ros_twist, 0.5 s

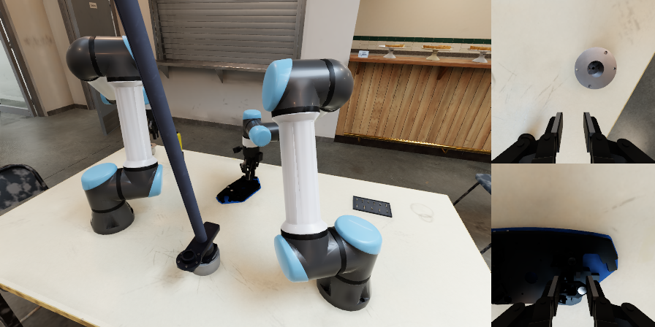R 485 7 61, 0 0 -100, 95 -31 -1, 32. L 572 578 141, 0 0 -100, 93 37 0, 26. Camera -506 -309 682, 83 28 -48, 33 -94 1

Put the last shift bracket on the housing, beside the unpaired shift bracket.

right_twist: {linear: {x: 0.000, y: 0.001, z: -0.025}, angular: {x: 0.00, y: 0.00, z: 0.00}}
right_gripper: {position: 0.022}
left_twist: {linear: {x: 0.000, y: 0.000, z: 0.000}, angular: {x: 0.00, y: 0.00, z: 0.00}}
left_gripper: {position: 0.026}
